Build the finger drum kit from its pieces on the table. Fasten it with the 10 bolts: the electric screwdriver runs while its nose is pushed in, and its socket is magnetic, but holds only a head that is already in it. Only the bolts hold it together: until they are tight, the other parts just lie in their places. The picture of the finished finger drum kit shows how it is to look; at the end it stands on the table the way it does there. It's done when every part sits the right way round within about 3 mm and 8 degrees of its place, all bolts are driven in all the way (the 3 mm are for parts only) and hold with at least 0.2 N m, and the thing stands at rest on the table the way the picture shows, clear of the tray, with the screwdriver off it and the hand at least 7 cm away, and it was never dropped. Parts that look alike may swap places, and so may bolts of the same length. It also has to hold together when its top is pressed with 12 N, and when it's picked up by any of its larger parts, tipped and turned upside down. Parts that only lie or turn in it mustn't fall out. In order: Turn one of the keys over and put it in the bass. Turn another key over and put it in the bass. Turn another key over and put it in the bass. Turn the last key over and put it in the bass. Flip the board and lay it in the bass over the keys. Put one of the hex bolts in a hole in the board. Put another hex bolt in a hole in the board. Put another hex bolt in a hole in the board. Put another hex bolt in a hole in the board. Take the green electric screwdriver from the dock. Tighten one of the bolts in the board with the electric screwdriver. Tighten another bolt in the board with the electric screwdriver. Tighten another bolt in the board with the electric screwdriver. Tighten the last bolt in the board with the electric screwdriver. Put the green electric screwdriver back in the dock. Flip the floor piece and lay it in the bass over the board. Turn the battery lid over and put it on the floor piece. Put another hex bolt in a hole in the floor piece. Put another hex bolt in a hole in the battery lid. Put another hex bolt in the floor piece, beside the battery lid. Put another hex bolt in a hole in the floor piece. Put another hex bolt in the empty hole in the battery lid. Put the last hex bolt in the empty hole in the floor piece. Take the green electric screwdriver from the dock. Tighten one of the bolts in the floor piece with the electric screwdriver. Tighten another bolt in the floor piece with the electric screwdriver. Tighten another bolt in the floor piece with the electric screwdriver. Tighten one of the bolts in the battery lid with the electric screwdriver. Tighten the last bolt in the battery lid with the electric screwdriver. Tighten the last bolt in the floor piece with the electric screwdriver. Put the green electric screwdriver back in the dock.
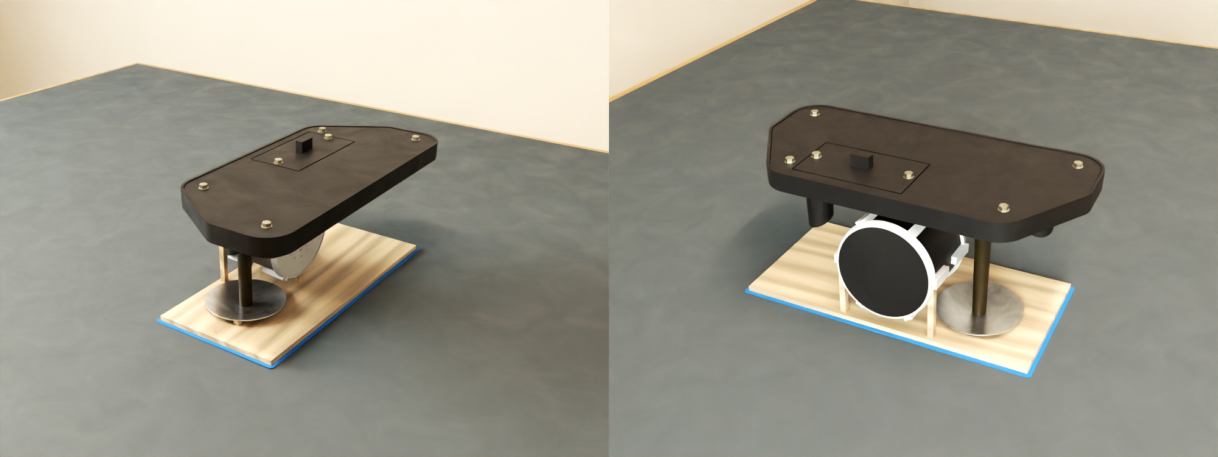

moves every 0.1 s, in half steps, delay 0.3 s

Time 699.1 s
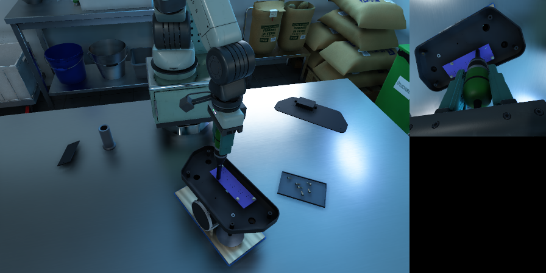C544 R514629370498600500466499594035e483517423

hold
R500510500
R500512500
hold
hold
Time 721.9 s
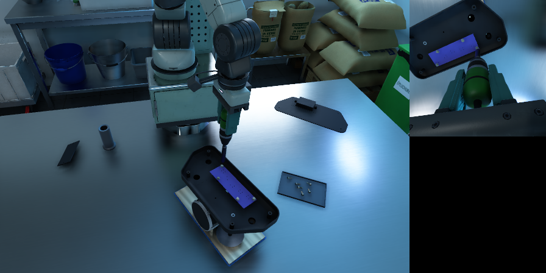C544 R518624382498600500460499592035e483512432

hold
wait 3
R500500500
R500504500
R500508500
R500508500
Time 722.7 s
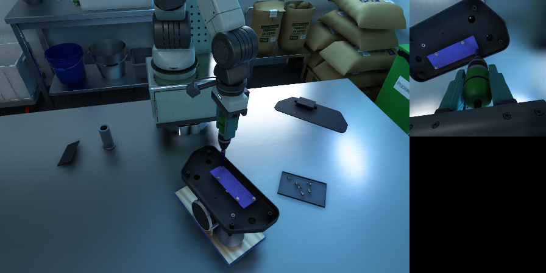C544 R517627381498600500460500592035e483513430

R498508501
R500508500
R500508500
hold
R498506501
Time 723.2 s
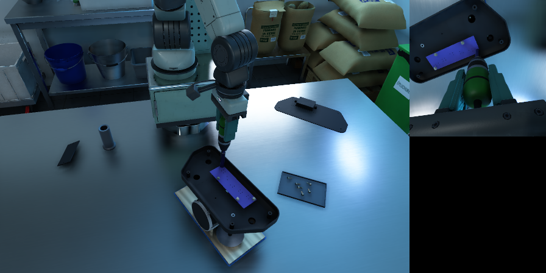C544 R517629381499600500460500592035e483513429

hold
hold
R500506500
hold
hold
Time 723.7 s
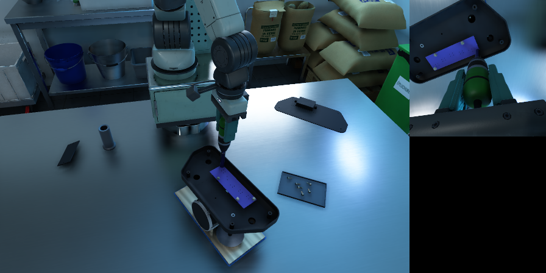C544 R517629381499600500460500592035e483514429

R498506501
hold
hold
hold
hold
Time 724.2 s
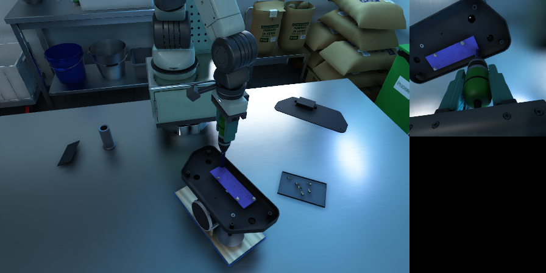C544 R517629381499600500460500592035e483514429

hold
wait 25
R498498501
R498480501
R484466509500506500500
R451460523500520500500
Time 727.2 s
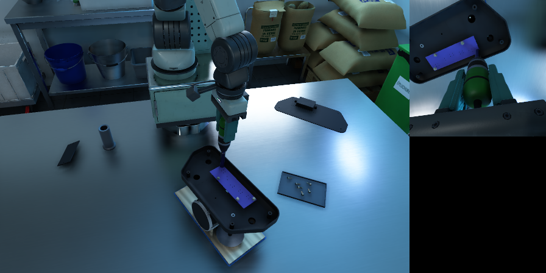C544 R517629381499600500460500592035e483514429

R422466535500532500500
R404480542500538500500
R397488540501540502500
R398492537501540502500
R395492531500540500500
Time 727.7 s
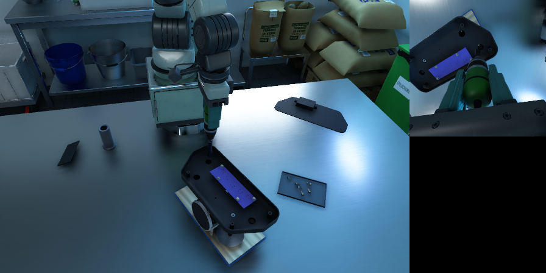C544 R505621387499600500476500597035e480509440

R392492524500542500500
R392492518501542502500
R393494520501540502500
R394498524500538503500
R397500530500536503500
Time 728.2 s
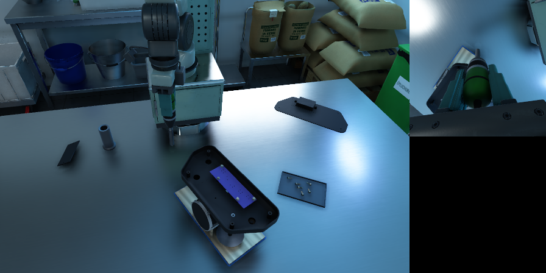C544 R477620395499600500515500599035e477506455

R398504534500536500500
R400506537500536500500
R401510544501536502500
R408514549501536502500
R411518559501538502500
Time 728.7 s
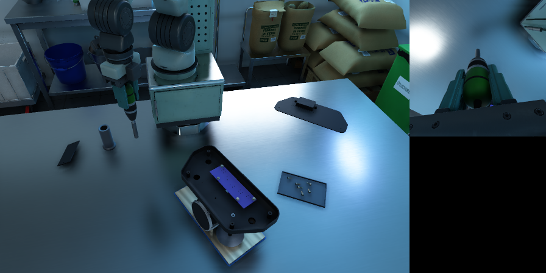C544 R452620402499600500545500589035e473505458

R417522566501538502500
R423522570500538500500
R433520570500534500500
R447520558501528502500
R464522535501520502500
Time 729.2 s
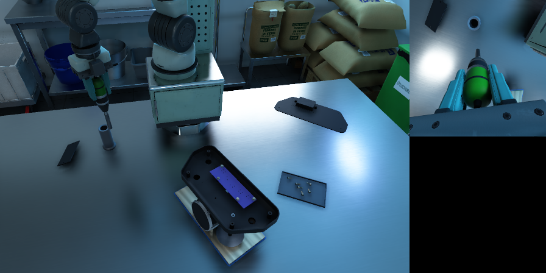C544 R427625417499600501573500568035e467506456

R482518516
R492508506500502500500
hold
hold
hold
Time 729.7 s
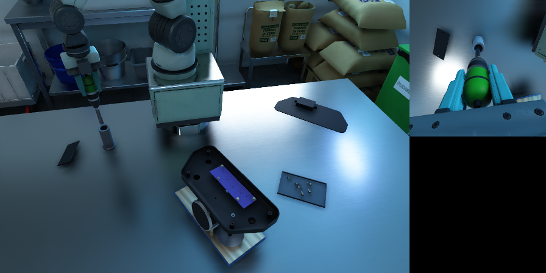C544 R415631430499600501586500550035e459508453

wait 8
R500502500
R500514500
R502530499
R503552497
R503564500
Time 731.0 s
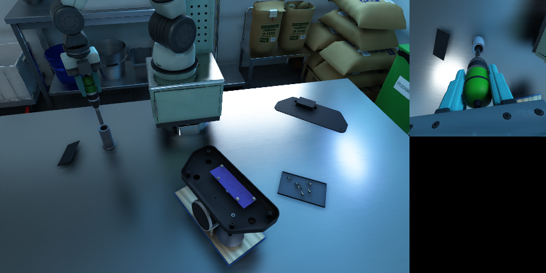C544 R415631430499600501586500550035e459508453

R503560503
R501552502
R498538501
R498530501
R500524500
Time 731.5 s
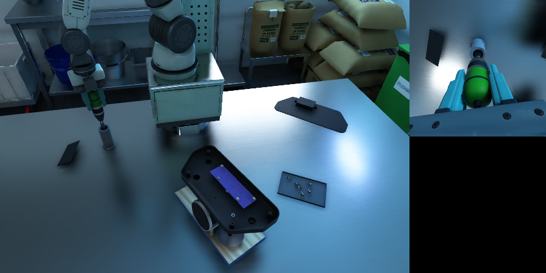C544 R415646430500600501586500550035e448513444

R500520500
R500516500
R500514500
R500512500
R500510500
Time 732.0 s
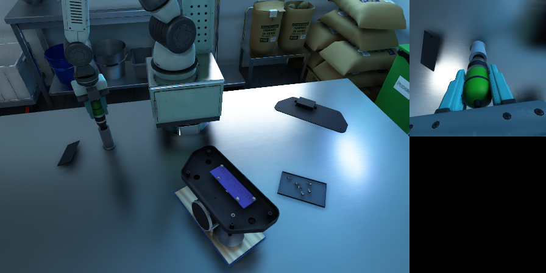C544 R415654430500600501586500550035e440518440

hold
R500500500
hold
hold
hold
